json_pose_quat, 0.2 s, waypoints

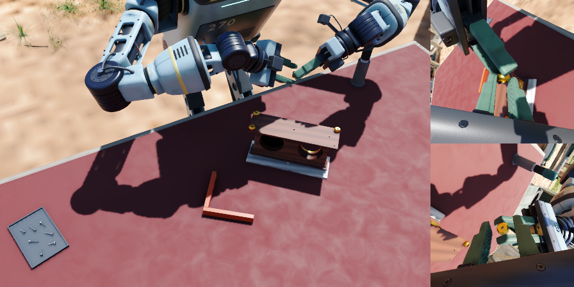R 438 -11 991, 7 82 -56, -57 50 65, 32. L 449 8 989, -4 -90 -44, -52 40 -76, 17. Base. Camera 1165 -598 1727, -60 30 -74, 44 90 0
{"right": {"position": [0.438, -0.011, 0.991], "rotation": [0.171, -0.250, 0.848, 0.435], "gripper": 0.032}, "left": {"position": [0.449, 0.008, 0.989], "rotation": [0.160, 0.217, -0.820, 0.504], "gripper": 0.017}, "base": [0.000, 0.000, 0.000]}

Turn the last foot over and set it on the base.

{"right": {"position": [0.438, -0.012, 0.992]}, "left": {"position": [0.450, 0.009, 0.990], "rotation": [0.160, 0.217, -0.820, 0.505], "gripper": 0.000}}
